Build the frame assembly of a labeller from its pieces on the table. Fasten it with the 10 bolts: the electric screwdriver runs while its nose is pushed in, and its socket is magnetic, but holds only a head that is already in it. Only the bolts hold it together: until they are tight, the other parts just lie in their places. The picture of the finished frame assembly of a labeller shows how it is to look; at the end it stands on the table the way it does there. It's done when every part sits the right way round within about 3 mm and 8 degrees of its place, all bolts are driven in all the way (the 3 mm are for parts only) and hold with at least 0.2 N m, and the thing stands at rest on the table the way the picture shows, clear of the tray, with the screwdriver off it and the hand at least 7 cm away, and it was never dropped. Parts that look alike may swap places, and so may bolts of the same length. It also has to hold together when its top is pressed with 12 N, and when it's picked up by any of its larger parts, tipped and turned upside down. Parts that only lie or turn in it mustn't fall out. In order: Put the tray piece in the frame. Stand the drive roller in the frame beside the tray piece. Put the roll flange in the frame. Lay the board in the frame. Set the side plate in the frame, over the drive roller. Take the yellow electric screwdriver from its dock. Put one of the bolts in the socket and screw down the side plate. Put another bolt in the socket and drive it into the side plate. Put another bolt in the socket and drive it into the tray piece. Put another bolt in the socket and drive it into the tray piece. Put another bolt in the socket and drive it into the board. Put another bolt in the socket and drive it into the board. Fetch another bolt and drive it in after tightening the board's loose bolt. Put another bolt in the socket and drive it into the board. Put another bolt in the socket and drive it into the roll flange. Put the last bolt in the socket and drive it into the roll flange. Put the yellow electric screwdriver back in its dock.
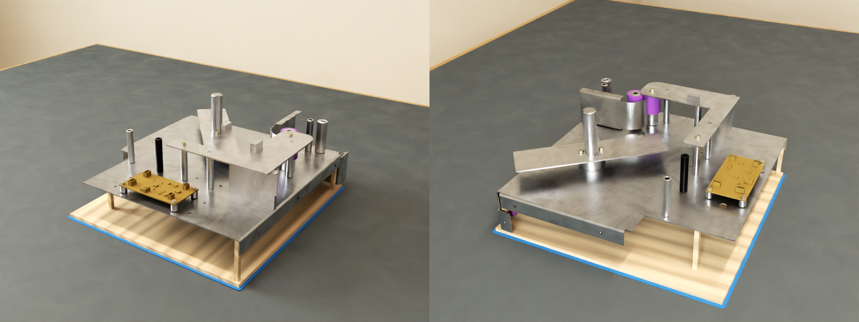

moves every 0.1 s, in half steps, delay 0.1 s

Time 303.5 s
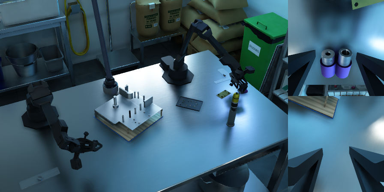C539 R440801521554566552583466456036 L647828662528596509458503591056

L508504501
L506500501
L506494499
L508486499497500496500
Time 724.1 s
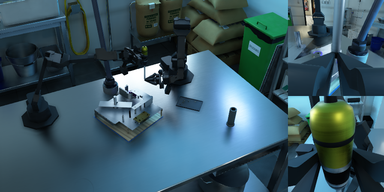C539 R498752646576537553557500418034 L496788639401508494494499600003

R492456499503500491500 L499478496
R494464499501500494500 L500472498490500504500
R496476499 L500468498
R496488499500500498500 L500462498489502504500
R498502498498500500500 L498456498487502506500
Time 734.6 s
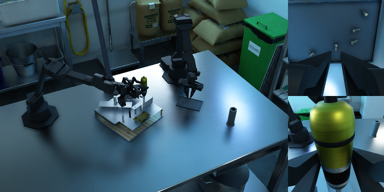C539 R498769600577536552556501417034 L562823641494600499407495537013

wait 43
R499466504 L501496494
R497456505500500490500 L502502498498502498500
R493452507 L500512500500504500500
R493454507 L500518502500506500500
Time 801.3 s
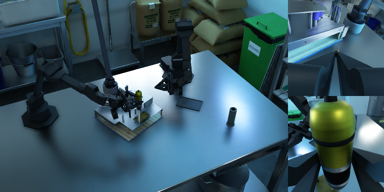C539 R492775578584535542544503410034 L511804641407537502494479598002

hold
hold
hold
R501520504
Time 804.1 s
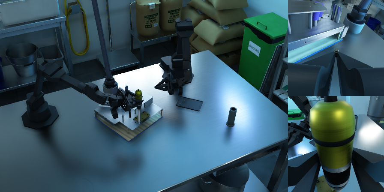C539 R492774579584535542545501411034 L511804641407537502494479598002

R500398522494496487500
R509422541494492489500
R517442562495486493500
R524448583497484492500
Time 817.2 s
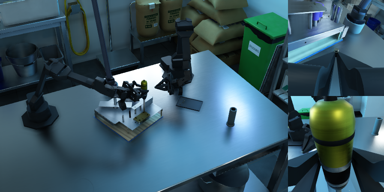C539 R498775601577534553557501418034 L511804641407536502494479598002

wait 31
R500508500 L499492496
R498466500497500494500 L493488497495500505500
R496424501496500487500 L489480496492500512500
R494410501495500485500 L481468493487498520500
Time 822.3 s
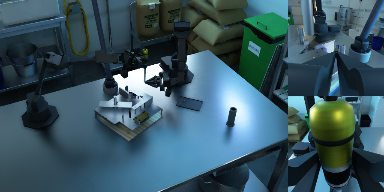C539 R499749640576538553557500418034 L497791637401509493493499600002

R477436546503500483500
R481448521
R485456507504502489500 L498488498
R486450500
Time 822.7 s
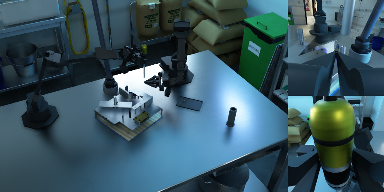C539 R498750647576537553558499418034 L496791637401509493493499600002

R486444498
R490448500
R492450499502500489500
R492450499
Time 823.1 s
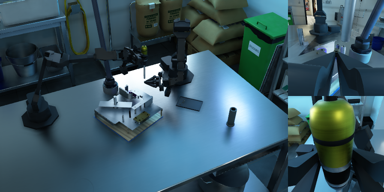C539 R498751647576536553558499418034 L496791637401509493493499600002

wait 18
L500488500496500501509
L499484504
L499480508
L500476512
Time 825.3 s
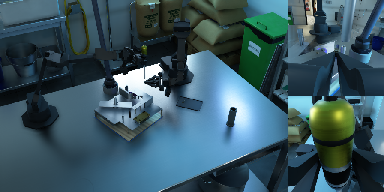C539 R498751647576536553558499418034 L496790637401508493493499600002

L498476514
L500476512496502501509
L500480512
L500482510
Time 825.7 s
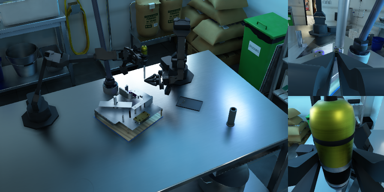C539 R498751647576536553558499418034 L496788639401509493493499600003

L499486506
L500488502
L500490498
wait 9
L500488498496500501500
L500482498494500501500
L500478498
L500476498
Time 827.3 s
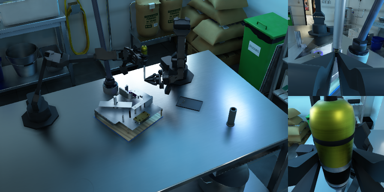C539 R498751647576536553558499418034 L496788639401509493493499600003

L500474498492500501500
L500472498
L500472498
R493452497 L499470496490500504500
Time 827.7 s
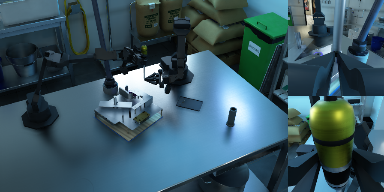C539 R498751647576536553558499418034 L496787639401509493493499600003

hold
hold
L499476494492500503500
L499480494494500503500
L499484494
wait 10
L499484494494498503490
R493456497 L499482496
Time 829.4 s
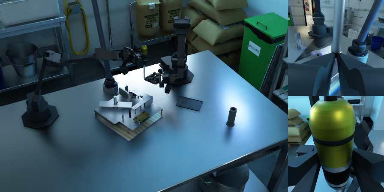C539 R498751647576536554558499418034 L496786639401509494493499600003

R494460499501500492500 L499476496492500503500
R494468499501500494500 L500472498
R496480501501498496500 L500466498490500504500
R498490500500498498500 L500460498489502506500
R498504500498498500500 L500454498487502506500
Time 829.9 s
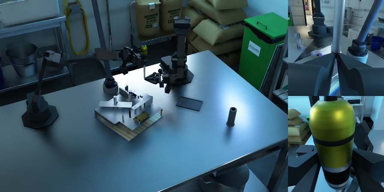C539 R498750647576536554558499418034 L496786640401509494494499600002

R500510498 L498454498487502508500
R500510498
L499460496
hold
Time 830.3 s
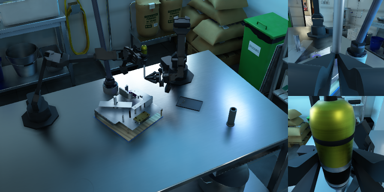C539 R498750647576536554558500419034 L496785640400508495495500600002

R499498496498500498500 L499468494491498506500
R495478495499502496500 L499480492492498503500
R495464495501502494500 L499490492496498501500
R493456495501502492500 L499496492498496500500
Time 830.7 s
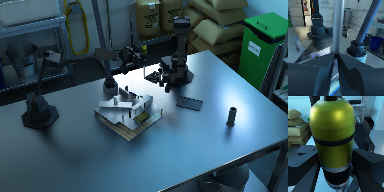C539 R498750647576536554558500419034 L496785640400509495495500600002

R493452495
hold
hold
hold
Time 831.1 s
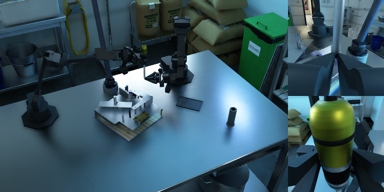C539 R498750647576536554558499418034 L496786640401509494494500600002

R491452497502500489500
hold
hold
hold
hold
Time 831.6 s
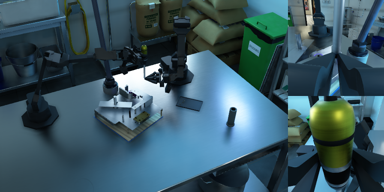C539 R498750646576536554558500418034 L496785639401509493493500600002

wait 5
L498490498496500503514
R492448499 L498490498496500501507
R492446499 L500490498
hold
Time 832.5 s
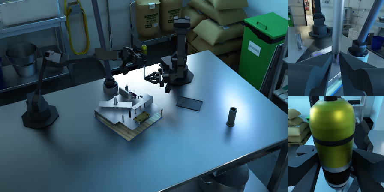C539 R498750646576536554558499418034 L496785639401509493493500600008

L500492498
L502498498498498500500
L502502500500498500505
L506506499
L510508500
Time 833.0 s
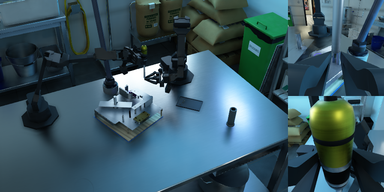C539 R498750646576536554558499418034 L496786640401509493493500600013

L514508500498500500500
L514504500
L510502500
L508498499
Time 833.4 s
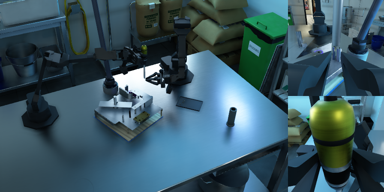C539 R498750646576536554558499418034 L498788639401510493493500600013

L504494497496500501500
L501490496
hold
hold
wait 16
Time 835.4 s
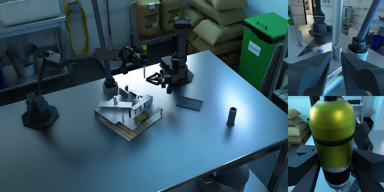C539 R498750646576536554558499418034 L499788639401510493493500600013

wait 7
R494450499 L508490497
R496452499501500492500 L515492495
R498450498 L526492498494502499500
R498448498 L532494499489502498500
R501452494 L537494504478508492500
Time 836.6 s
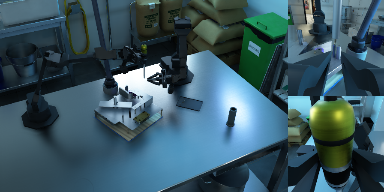C539 R498748646576536554558499419034 L502788640401511494494501600013

R502456486503502493500 L536496510467512487500
R507460470 L533502515456518479500
R512466451503504493500 L528510520447522473500
R518476428501504496500 L524520522438530468500
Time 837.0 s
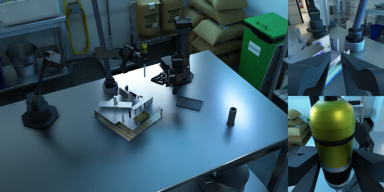C539 R499748644576536554558499418034 L507790642402519499503520598013

R522484405501506496500 L522528523431536463500
R525488382 L524532522427542462500
R526490366503506493500 L528532520425544462500
R522492356503506493500 L531530517425548464500
